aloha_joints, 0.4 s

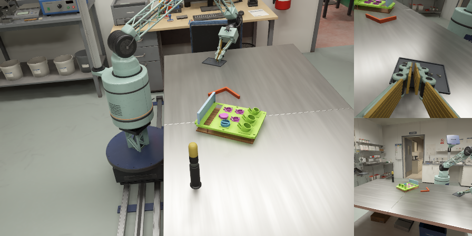R joints 24 60 85 -23 91 -15, 551 -379 790, -86 -3 -51, -4 100 0, 6. Torso joints 6. Base. Camera -1257 -1310 1708, 66 49 -57, 55 -83 -9
[0.427, 1.041, 1.488, -0.395, 1.590, -0.259, 0.03, 0.006, 0.000, 0.000, 0.000]

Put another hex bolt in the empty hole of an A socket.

[0.442, 0.998, 1.515, -0.396, 1.589, -0.270, 0.00, 0.006, 0.000, 0.000, 0.000]
